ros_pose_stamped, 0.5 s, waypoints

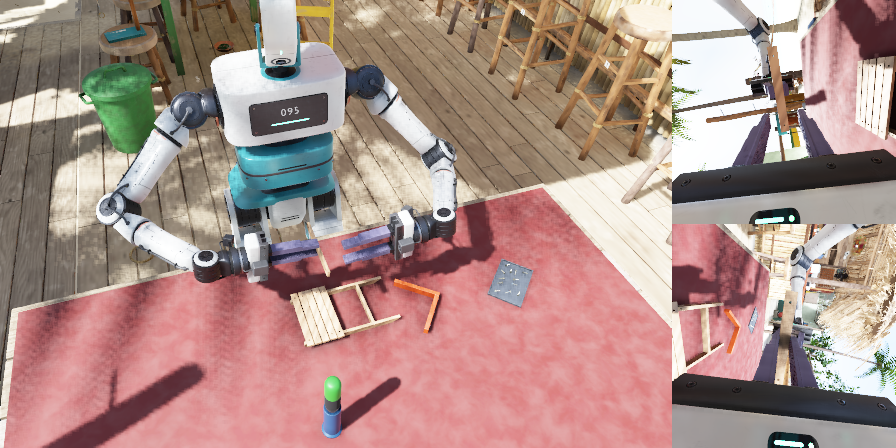R 424 -25 235, 0 100 -10, 0 10 100, 17. L 462 53 235, -1 -100 -9, 0 9 -100, 46. Base. Camera 1231 -249 1186, -66 23 -72, 32 95 1
right_pose: {position: {x: 0.4242, y: -0.0251, z: 0.2353}, orientation: {x: 0.000, y: -0.740, z: -0.672, w: 0.002}}
right_gripper: {position: 0.0173}
left_pose: {position: {x: 0.4618, y: 0.0526, z: 0.2354}, orientation: {x: -0.002, y: -0.739, z: 0.674, w: 0.004}}
left_gripper: {position: 0.0462}
base: {forward: 0.0000, left: 0.0000, turn_left: 0.000}

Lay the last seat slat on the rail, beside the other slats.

right_pose: {position: {x: 0.4271, y: -0.0102, z: 0.2408}, orientation: {x: -0.002, y: -0.707, z: -0.707, w: 0.000}}
right_gripper: {position: 0.0004}
left_pose: {position: {x: 0.4662, y: 0.0395, z: 0.2406}, orientation: {x: -0.001, y: -0.705, z: 0.709, w: 0.000}}
left_gripper: {position: 0.0443}
base: {forward: -0.0002, left: 0.0000, turn_left: 0.000}
